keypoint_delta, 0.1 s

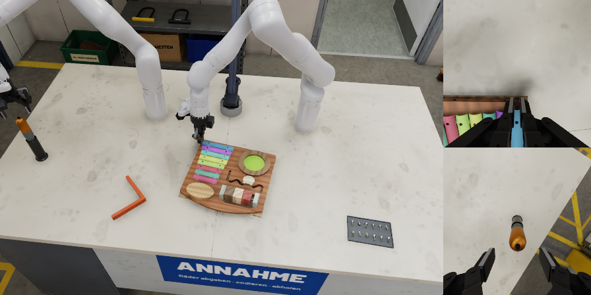R -727 855 917, 0 100 0, -94 0 -34, 70. L -85 1054 975, -2 100 -2, 28 2 96, 9. Camera 1103, 0 75 66, 100 0 0

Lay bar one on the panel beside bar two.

R500500500 L501499500509501531491499469
